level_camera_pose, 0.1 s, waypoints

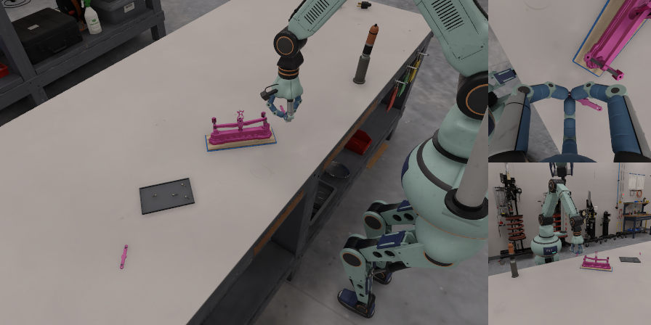R 126 743 898, 1 100 -9, -16 9 98, 6, tips 0 -11 131, 9 6 131, -10 6 131. Base. Camera 836, 0 73 69, 100 1 0
R531686475501600491484509598006t500500500i500500500m500500500 B500500500

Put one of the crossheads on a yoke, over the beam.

R531685473501600490484510598000t500501500i496500498m504499498 B500499500
